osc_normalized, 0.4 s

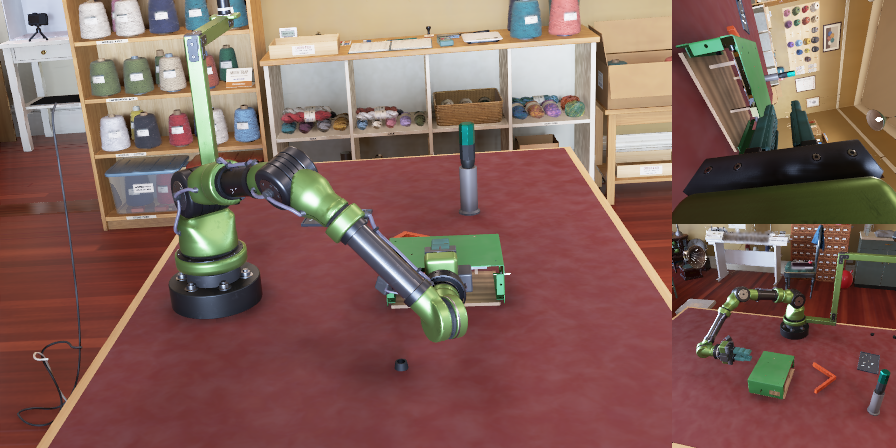R 416 -128 121, 3 100 6, -2 -6 100, 22. Camera 380 -1506 680, -9 94 -34, 99 7 -8

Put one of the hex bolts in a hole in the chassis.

[-0.162, 0.383, 0.259, -0.303, -0.349, 0.313, 0.68]
